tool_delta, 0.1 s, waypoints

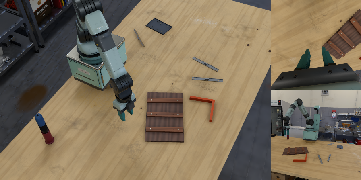R -120 1268 913, 1 100 -1, 68 0 74, 40. Camera 1465, -5 77 64, 100 6 0

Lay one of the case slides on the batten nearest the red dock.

R482556506500500498500
